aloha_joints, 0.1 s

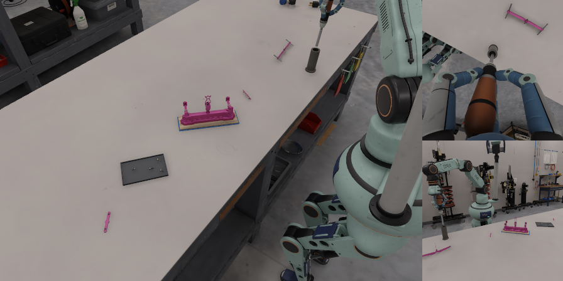R joints 54 40 60 10 77 34, 370 -487 266, 1 5 -100, 0 -100 -5, 21, tips 0 -28 145, 13 6 143, -12 7 143. Torso joints 253. Base. Camera -11 781 836, 42 -55 -73, -80 -60 -1
[0.939, 0.702, 1.039, 0.167, 1.341, 0.598, 0.15, 0.000, -0.028, 0.145, 0.013, 0.006, 0.143, -0.012, 0.007, 0.143, 0.253, 0.000, 0.000, 0.000]

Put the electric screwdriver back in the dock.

[0.940, 0.698, 1.059, 0.168, 1.326, 0.594, 0.05, -0.001, 0.003, 0.128, -0.001, -0.008, 0.132, 0.006, -0.017, 0.124, 0.253, 0.000, 0.000, 0.000]
